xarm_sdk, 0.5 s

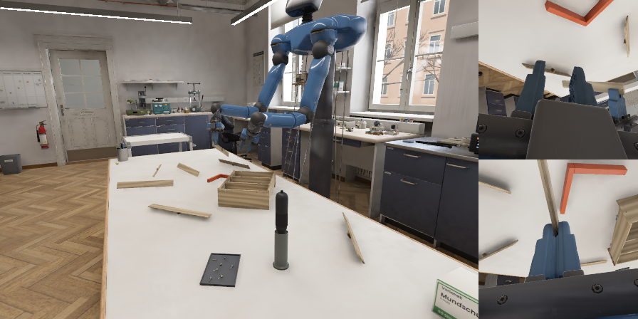R 613 -118 206, 22 37 -90, -78 63 7, 4. L 527 137 200, 5 -62 -78, 83 -41 39, 31. Base. Camera 1165 1521 501, -39 -89 -23, -91 41 -2
right.set_servo_cartesian([612.9, -117.7, 205.6, 175.7, 25.1, -130.7])
right.set_gripper_position(36)
left.set_servo_cartesian([527.5, 136.6, 200.0, 153.7, 29.4, 49.8])
left.set_gripper_position(276)
base.move(0.0, 0.0, 0.0)

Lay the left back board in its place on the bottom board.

right.set_servo_cartesian([625.7, -11.2, 216.8, 146.0, 27.5, -170.2])
right.set_gripper_position(0)
left.set_servo_cartesian([512.2, 116.2, 182.3, 151.5, 38.6, 61.1])
left.set_gripper_position(239)
base.move(0.0, 0.1, 0.0)
